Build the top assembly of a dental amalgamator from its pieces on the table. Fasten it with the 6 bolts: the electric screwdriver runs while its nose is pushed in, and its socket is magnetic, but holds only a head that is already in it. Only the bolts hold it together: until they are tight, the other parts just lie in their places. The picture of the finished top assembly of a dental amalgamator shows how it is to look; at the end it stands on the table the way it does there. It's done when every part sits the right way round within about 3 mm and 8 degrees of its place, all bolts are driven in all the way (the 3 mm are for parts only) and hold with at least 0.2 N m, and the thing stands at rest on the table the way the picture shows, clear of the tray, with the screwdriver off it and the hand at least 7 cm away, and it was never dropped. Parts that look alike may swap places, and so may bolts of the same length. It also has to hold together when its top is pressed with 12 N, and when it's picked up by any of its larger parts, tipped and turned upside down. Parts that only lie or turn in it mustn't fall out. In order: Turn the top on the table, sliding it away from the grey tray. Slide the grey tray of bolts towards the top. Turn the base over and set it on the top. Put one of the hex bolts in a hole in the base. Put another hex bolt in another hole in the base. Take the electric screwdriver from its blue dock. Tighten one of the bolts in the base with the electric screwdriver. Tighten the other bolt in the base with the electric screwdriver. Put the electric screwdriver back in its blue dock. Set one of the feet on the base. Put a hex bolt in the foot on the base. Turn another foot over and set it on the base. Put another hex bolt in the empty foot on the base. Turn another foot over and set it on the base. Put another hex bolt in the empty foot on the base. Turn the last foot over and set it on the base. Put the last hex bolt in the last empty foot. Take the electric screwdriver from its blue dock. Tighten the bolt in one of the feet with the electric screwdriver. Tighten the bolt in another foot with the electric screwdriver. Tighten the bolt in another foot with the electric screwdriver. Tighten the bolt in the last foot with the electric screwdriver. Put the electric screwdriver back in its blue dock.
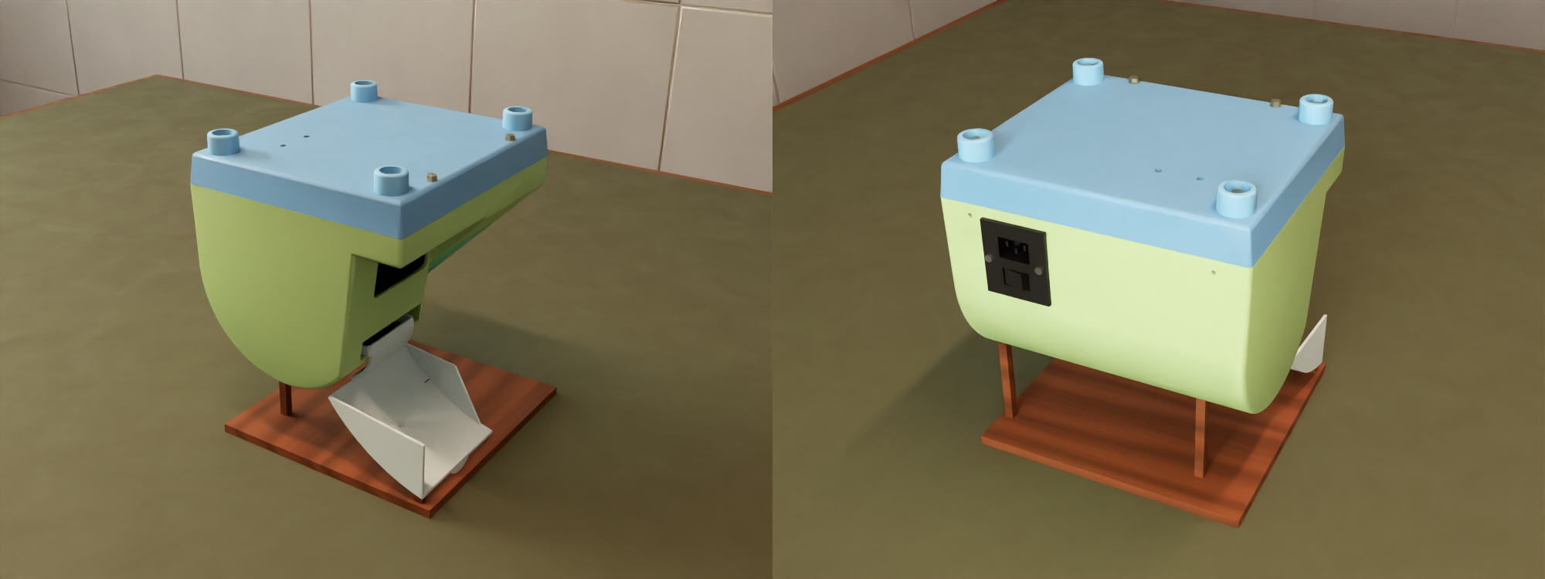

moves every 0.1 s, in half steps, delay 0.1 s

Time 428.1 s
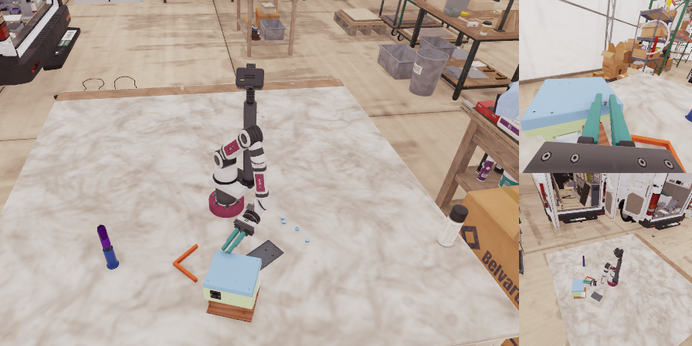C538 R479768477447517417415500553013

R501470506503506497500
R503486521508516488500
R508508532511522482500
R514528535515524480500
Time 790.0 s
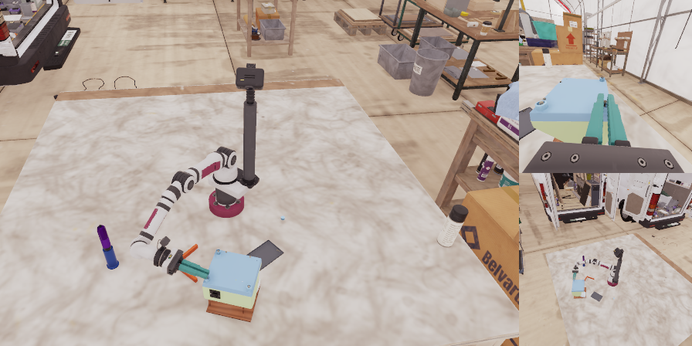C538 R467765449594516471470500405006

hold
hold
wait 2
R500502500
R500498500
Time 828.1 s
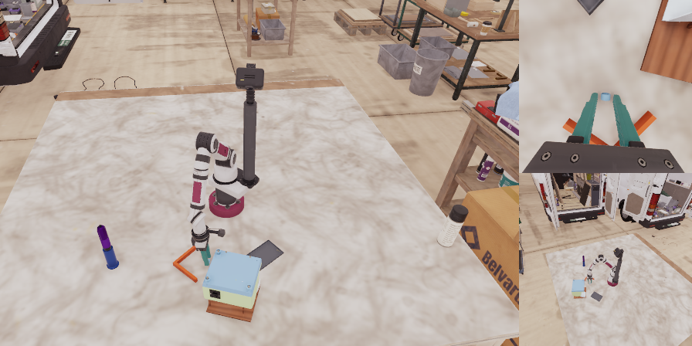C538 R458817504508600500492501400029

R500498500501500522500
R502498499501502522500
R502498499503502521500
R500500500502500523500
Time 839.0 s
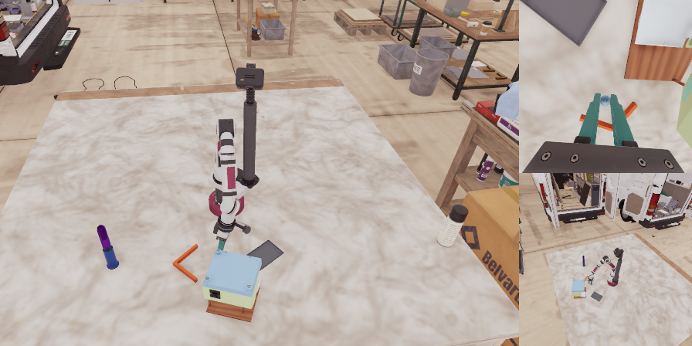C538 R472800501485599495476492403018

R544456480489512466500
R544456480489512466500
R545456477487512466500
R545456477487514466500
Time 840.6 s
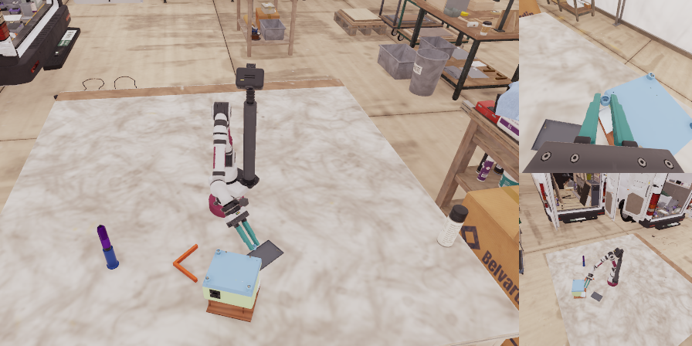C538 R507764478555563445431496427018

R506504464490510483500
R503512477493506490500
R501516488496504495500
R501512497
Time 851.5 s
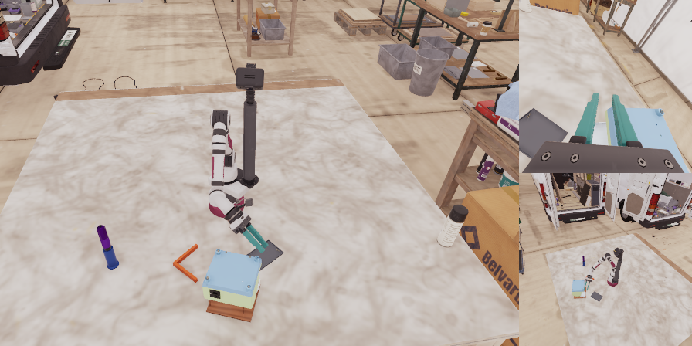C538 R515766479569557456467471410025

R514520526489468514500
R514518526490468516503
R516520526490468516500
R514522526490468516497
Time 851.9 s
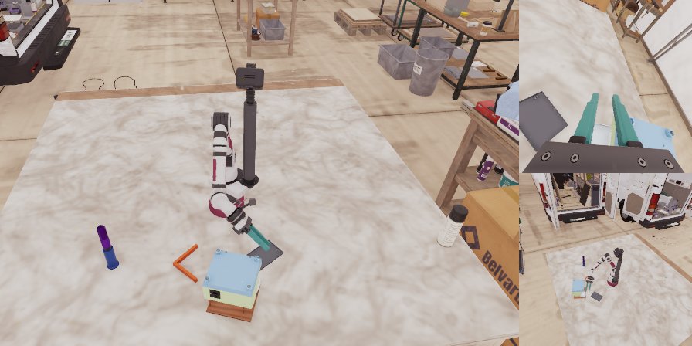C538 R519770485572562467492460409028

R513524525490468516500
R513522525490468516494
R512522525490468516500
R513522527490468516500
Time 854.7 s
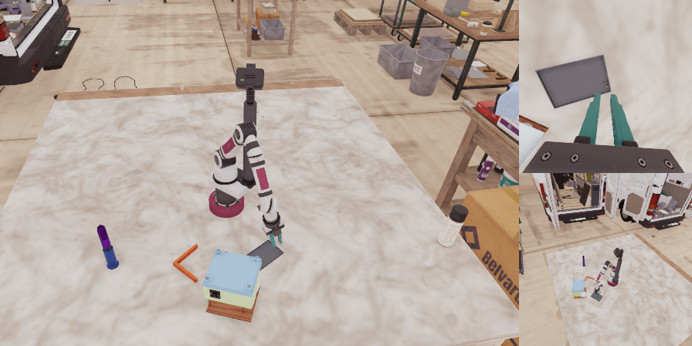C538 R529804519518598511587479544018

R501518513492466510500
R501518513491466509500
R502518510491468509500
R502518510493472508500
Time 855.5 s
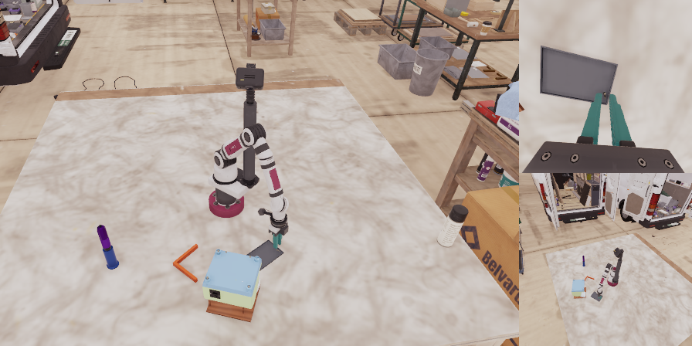C538 R530812523503600504562495578014

R501510502498496501500
hold
R500500500
hold
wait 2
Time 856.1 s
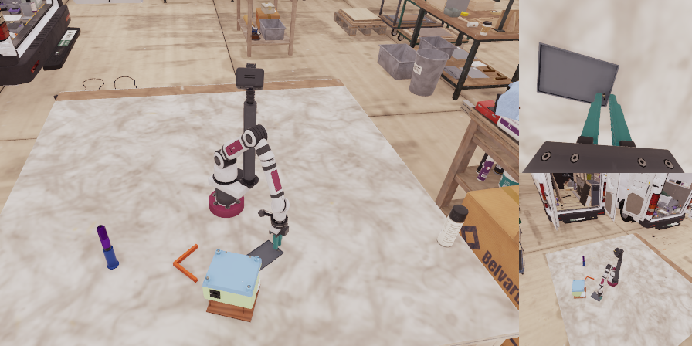C538 R530814523503600504560496580014

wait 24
R500500500500500500503
R499504498500496500500
R497506499500492500500
R499506498499490498500
R500504500499490498496
R500504500500490500500
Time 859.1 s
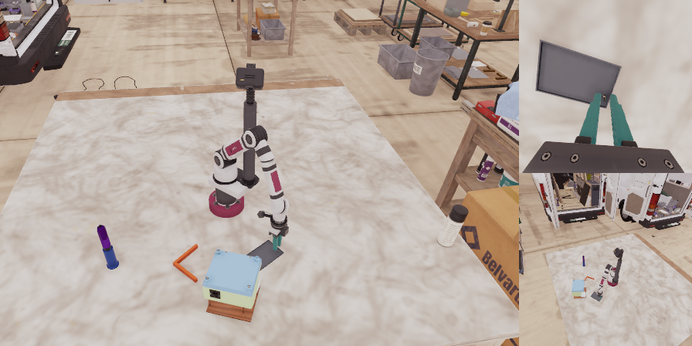C538 R530815523503600504556495583017

R500504500500490500495
R499504498500490500500
R499504498500492500500
R500504500500492500500
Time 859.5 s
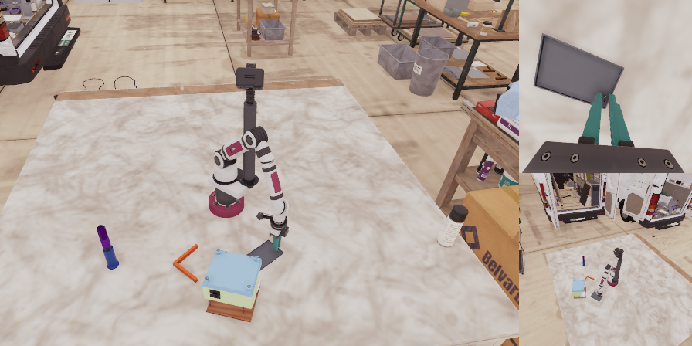C538 R530816522503600504550495587012

R500504500500490500500
R500508500
R501510497500496500503
R502508499
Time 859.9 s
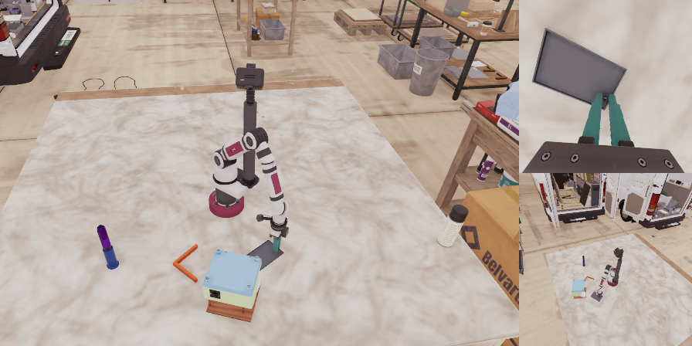C538 R530817522503600504545495589012

R500504500499500498497
R498502501499498498500
R500500500500494500500
R499500498500494500500
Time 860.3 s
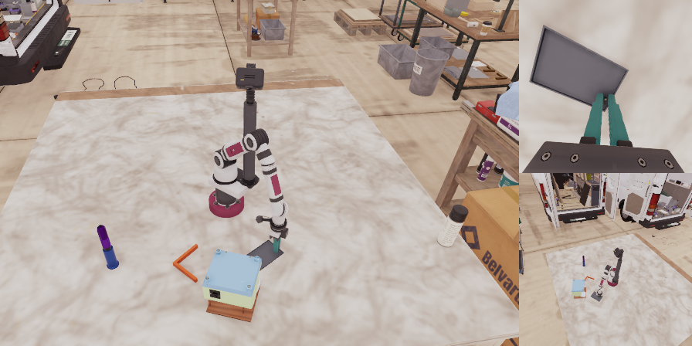C538 R530818522503600504543495590009

R499500498500494500500
R499500498500492500500
R499500498498492501500
R499500498498492501500
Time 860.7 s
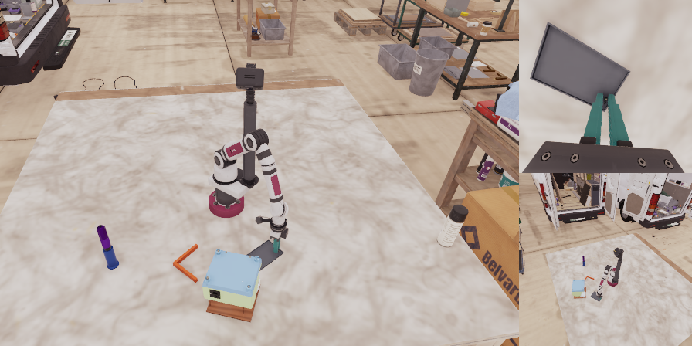C538 R529818522503600504538495592009

R499500498500492500500
R498500496500490500500
R498500496499490498500
R499500498499488498500
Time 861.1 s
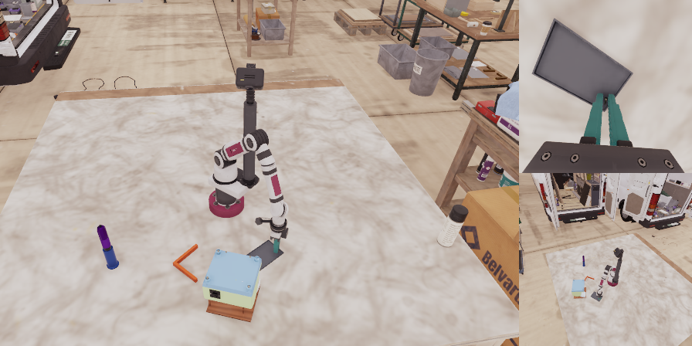C538 R529818521503600504532496595009

R500500500500488500500
R499500498500488500500
R499500498500486500500
R499500498500486500500
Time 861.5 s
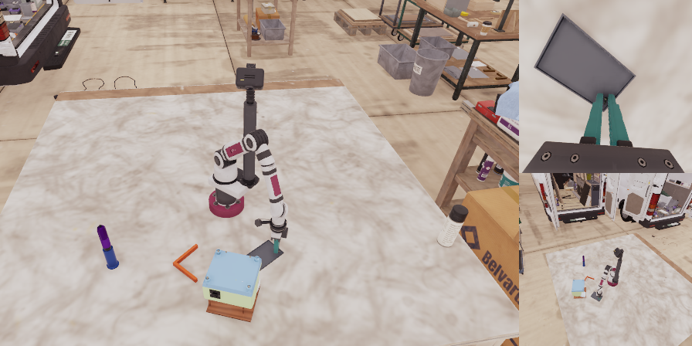C538 R529818521503600504524496597009

R499500498500486500500
R498500496500486500500
R500500496499486498500
R501500497499486498500
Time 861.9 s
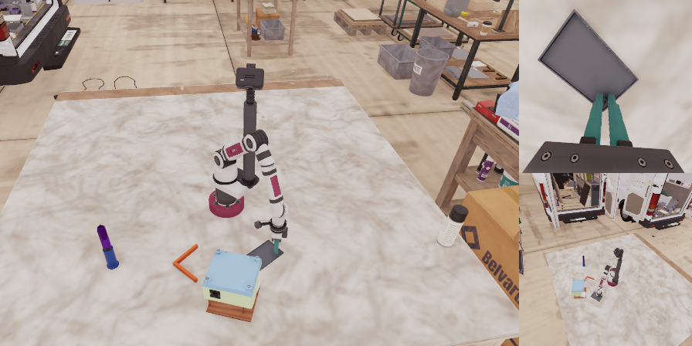C538 R529818520503600504513495599009

R501500497500486500500
R500500496500486500500
R500500496500486500500
R500500496500488500500
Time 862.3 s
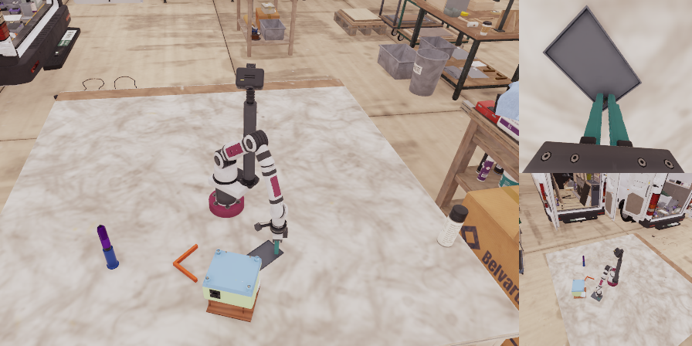C538 R529818520503600504502495600009

R501500497499488498500
R499500498497486499500
R499500498498486501500
R501500497500486500500
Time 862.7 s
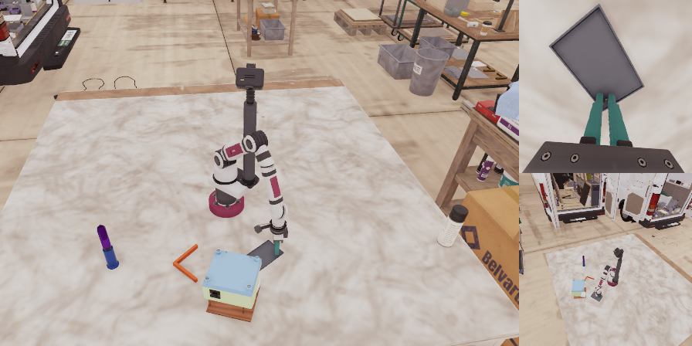C538 R529818519503600504492496600009

R501500497500486500500
R499500498500488500500
R499500498499490498500
R501500497499490498500
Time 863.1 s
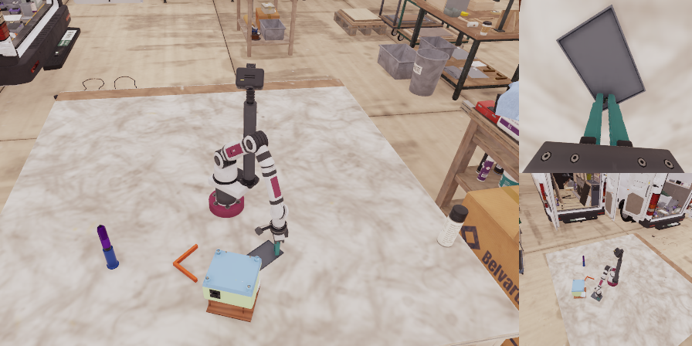C538 R529818518503600504482496598009

R502498499500490500500
R502500499500492500500
R502500499500494500500
R502500499500496500500
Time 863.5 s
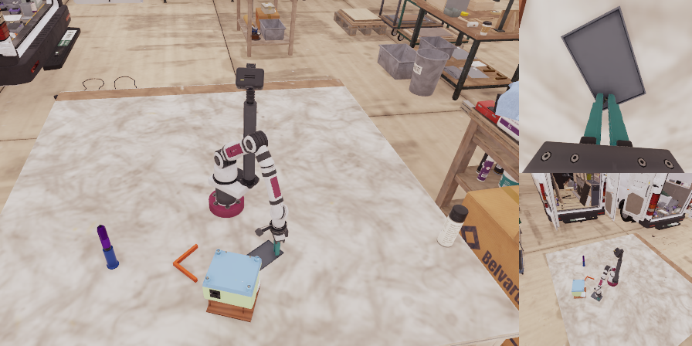C538 R529818518503600504475496597009

R501500497499496498500
hold
R502498499
R501492497496500502500
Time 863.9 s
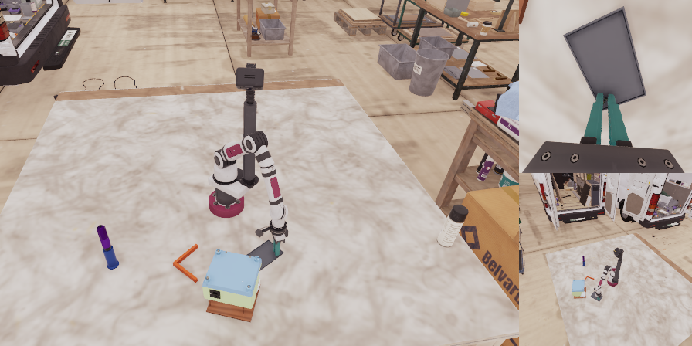C538 R529818518503600505473496596009

R501486497495500503500
R498484501495500504500
R496484500497500503500
R495484498498500501500
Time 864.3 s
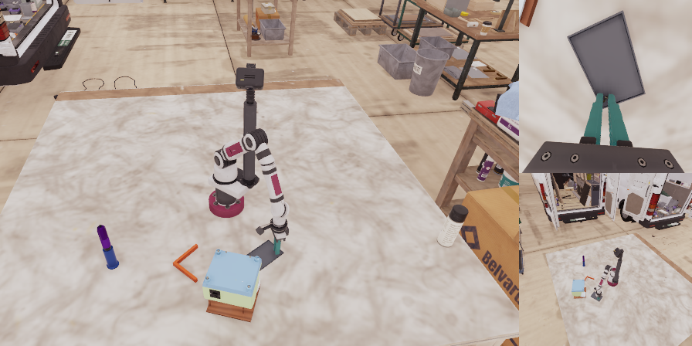C538 R529816518501600502473499596009

R497486497
hold
R500498500
hold
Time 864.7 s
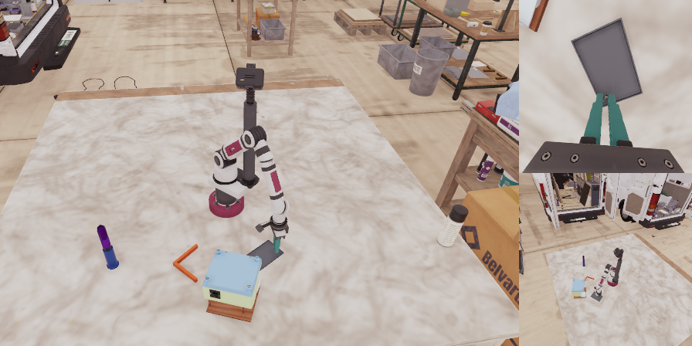C538 R528813517501600501473499596009

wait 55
R500500500500502500500
R500500500500508500500
R501500502500514500505
R502500504500522500500
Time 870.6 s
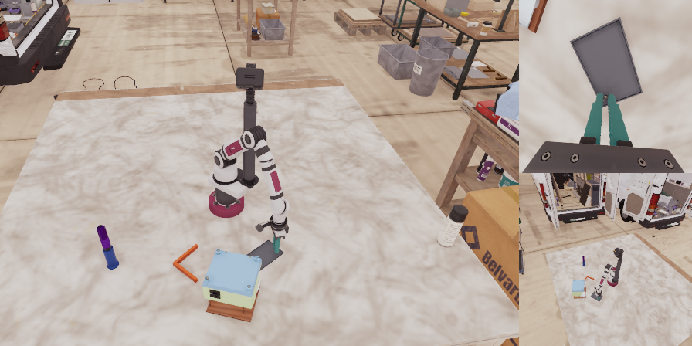C538 R528813518501600501475499597009

R500500504500526500504
R499500503500524500500
R499500503500522500500
R499500503500520500500
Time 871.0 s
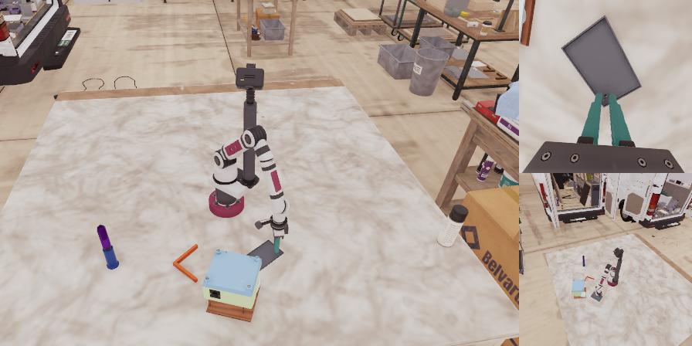C538 R528813518501600500492500600013

R498502501500516500500
R500506500500510500500
R500508500
hold
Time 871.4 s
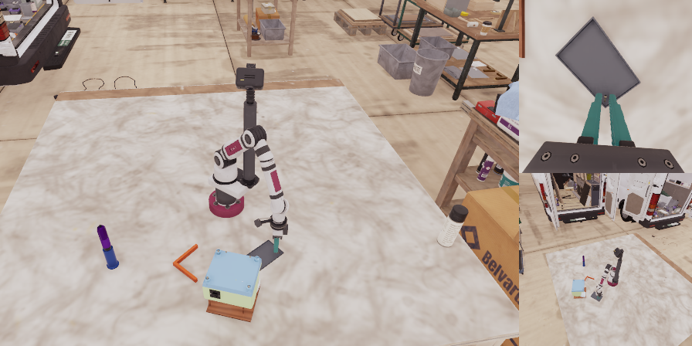C538 R528814519501600500504500600013

hold
hold
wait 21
R500500500500502500503
R500508500500500500500
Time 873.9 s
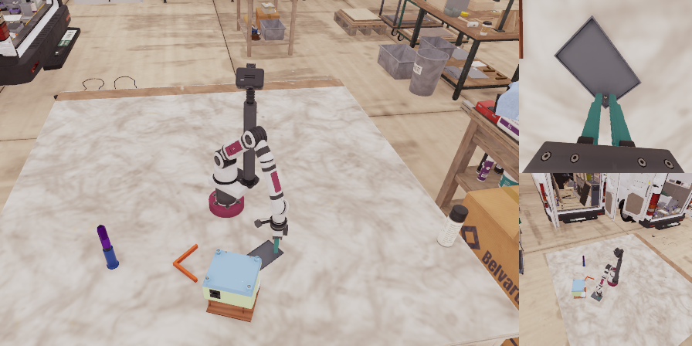C538 R528814518501600500504500600013

R500520500500496500497
R500522500
R500518500500498500500
R500512500
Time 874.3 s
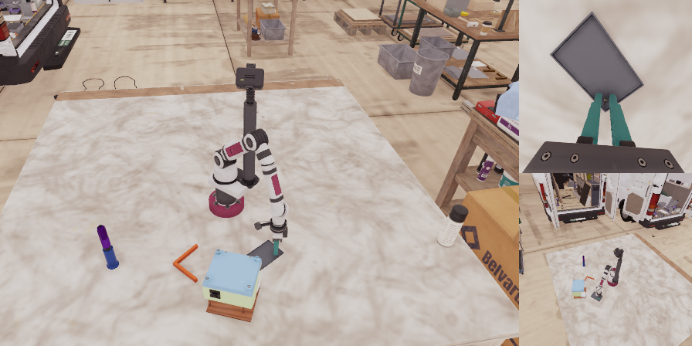C538 R528818518501600500503500600010

R498508501
hold
R500502500
hold
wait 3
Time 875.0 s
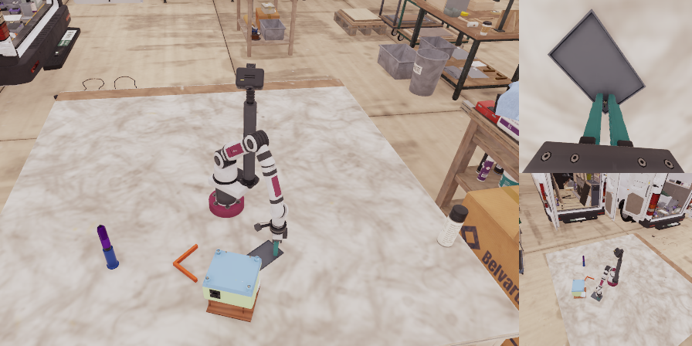C538 R528819519501600500502500600010

hold
R500502500500500500490
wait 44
R499488498
R499468494499498503500
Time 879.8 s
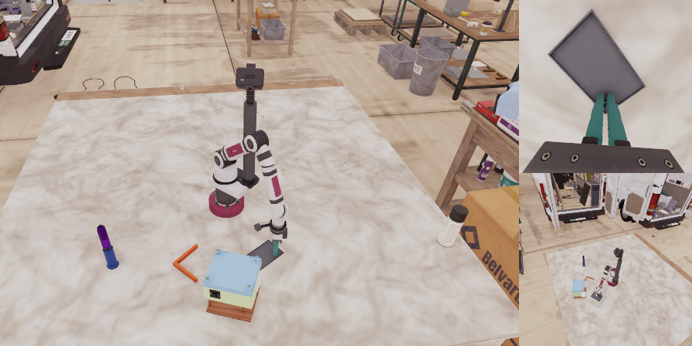C538 R528819518501600500502500600006

R498454472494490507500
R497448446488482512500
R493450426481480515500
R490456416477480517500
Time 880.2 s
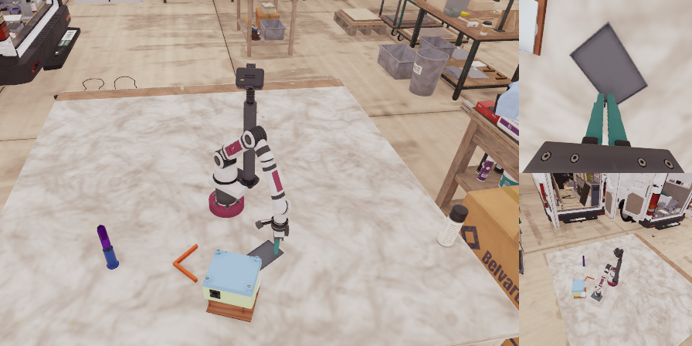C538 R528811512497600496495504600006

R487460414476480520500
R484460413474480521500
R486458416472482521500
R486456421473482523500
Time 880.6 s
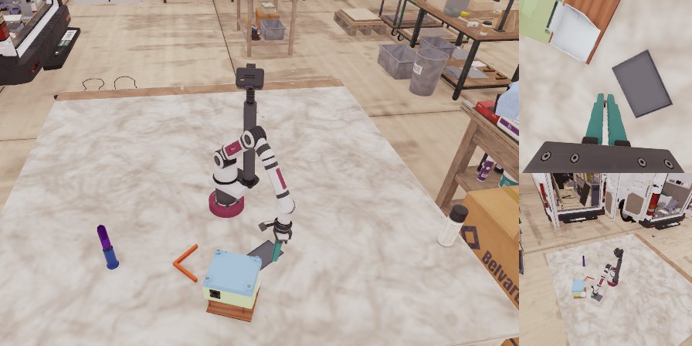C538 R525801494486597479479518596006

R485456425473482523500
R485454430473482523500
R486448436473484523500
R486444440475482522500
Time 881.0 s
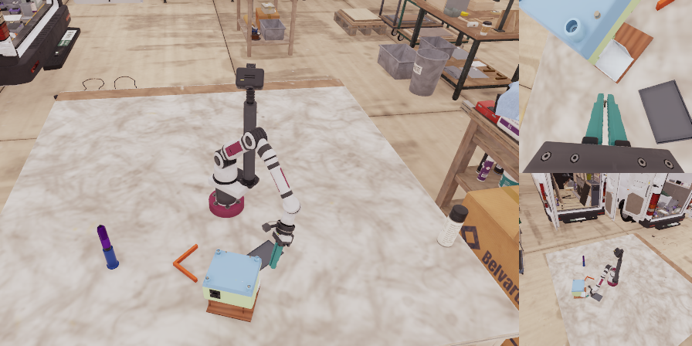C538 R522792478474588459463530588006

R485442443476482524500
R487442447474482525500
R489446448474484525500
R490450450476484524500
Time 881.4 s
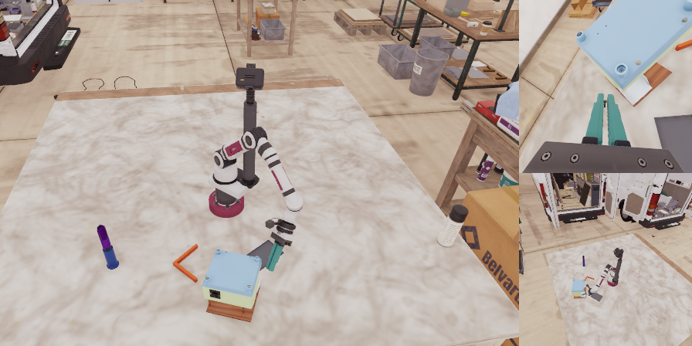C538 R519779466467574441446536576006

R491460451477484526500
R489468452478484528500
R490478454480486529500
R493488457480486529500
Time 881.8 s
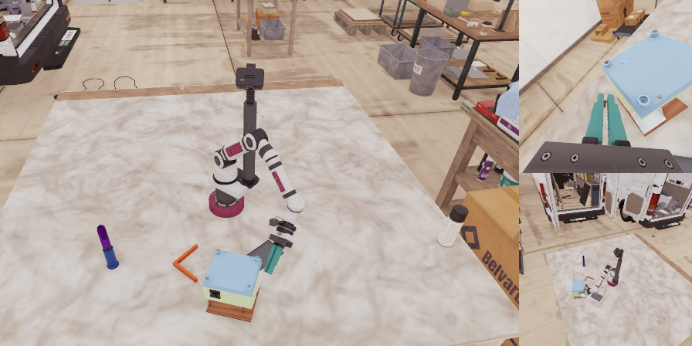C538 R516770455462557427431536563006

R492494464481486531500
R490494474483484530500
R491488489486484531500
R492482506487482530500
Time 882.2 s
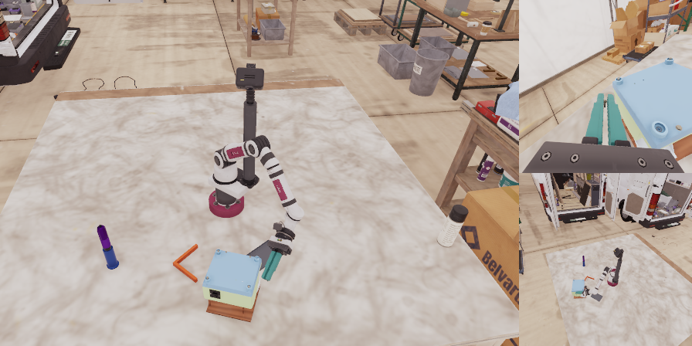C538 R514768448460538416418527551006

R489472529489480529500
R484462551492478526500
R481460564495480522500
R481468568497482521500
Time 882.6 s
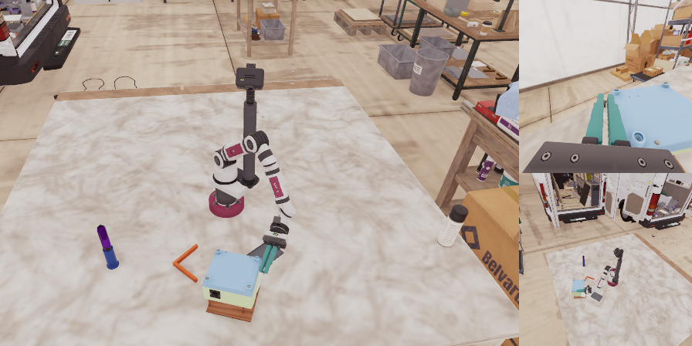C538 R512762453468523408407512535006

R483482563499486516500
R484494551499488512500
R487506534501494506500
R491512519502498504500
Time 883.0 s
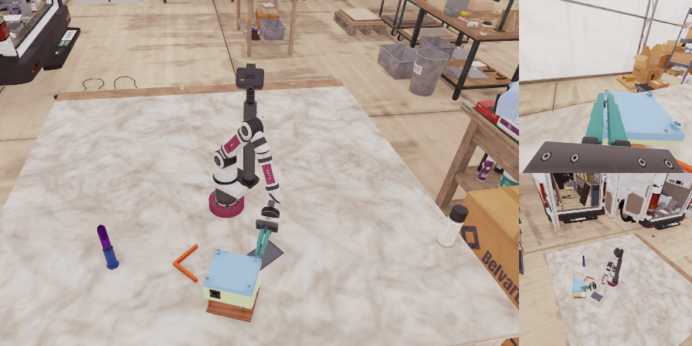C538 R509757467478518404403501523006

R495512509501500502500
hold
hold
hold
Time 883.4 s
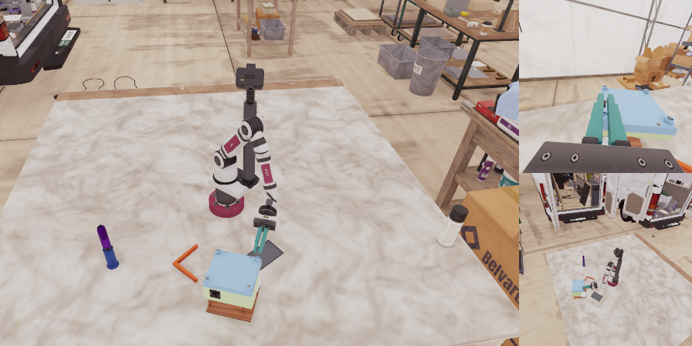C538 R508759469478518404402500522006

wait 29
R500510500
R500520500
R500522500
R500520500
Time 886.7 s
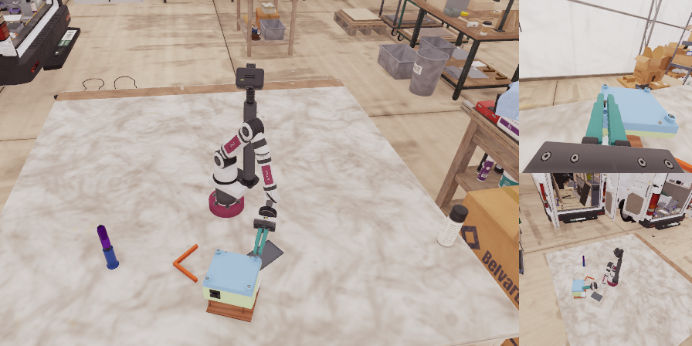C538 R508761469478518404402500522006

R500516500
R500510500
R500506500
R500504500
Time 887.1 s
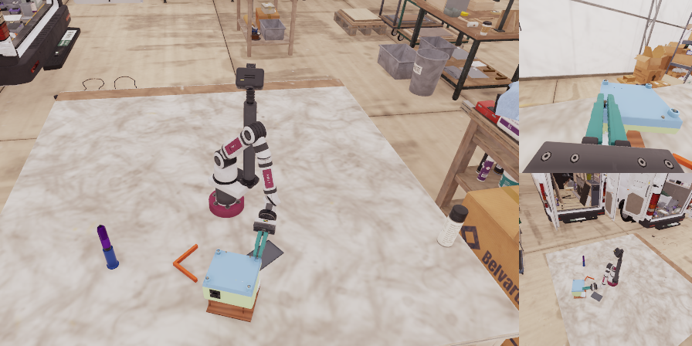C538 R508765469478518404402500522006

R500504500
hold
hold
hold
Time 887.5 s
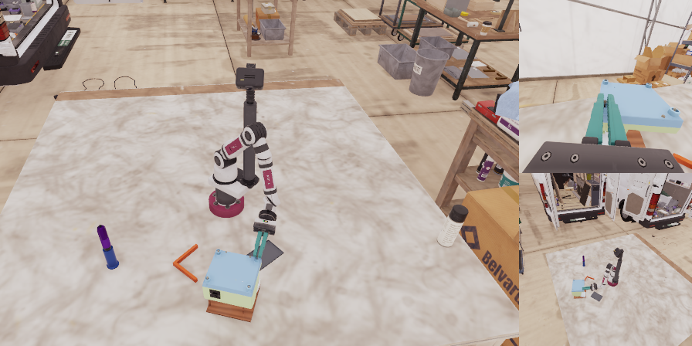C538 R508765469478517404402500522006

hold
hold
hold
hold
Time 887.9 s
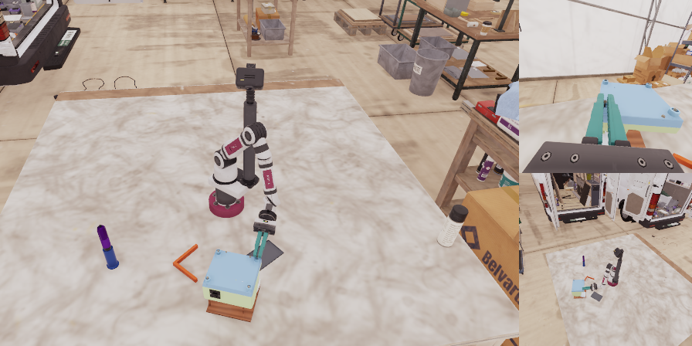C538 R508765469478517404402500522006

hold
hold
hold
R498500501
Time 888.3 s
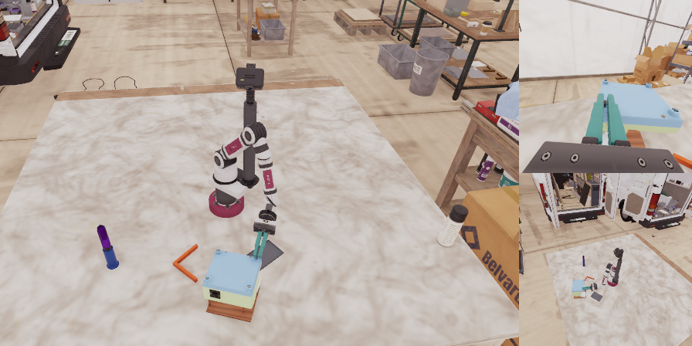C538 R508765469478517404402500522006

R498498501
R500500500
R500502500
R500504500
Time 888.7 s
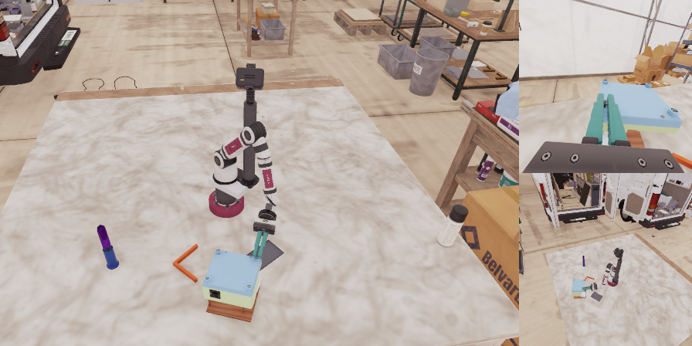C538 R507765469478518404402500522006

R500504500
hold
hold
hold
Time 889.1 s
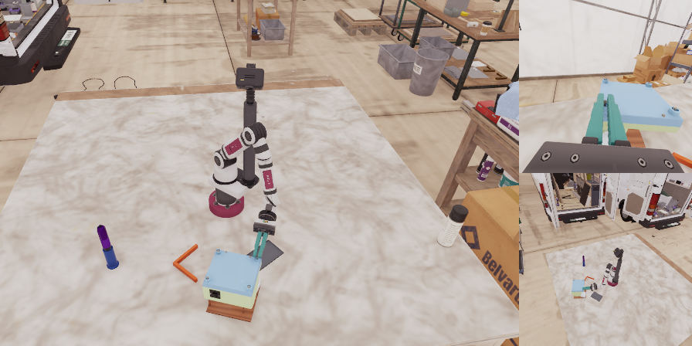C538 R507766470478518404402500522006

hold
hold
hold
hold
